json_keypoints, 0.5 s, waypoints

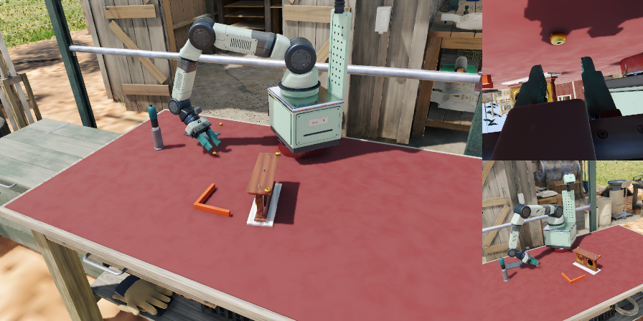R 356 -96 47, -43 64 -64, -83 -56 0, 41. Camera 602 1270 760, -22 -84 -50, -95 29 -7
{"arm": {"points": [407.5, -172.1, 123.9, 380.7, -78.5, 47.5, 330.6, -112.7, 47.3]}}

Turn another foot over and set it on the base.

{"arm": {"points": [407.9, -171.1, 102.6, 377.2, -80.6, 25.5, 334.1, -110.6, 25.3]}}
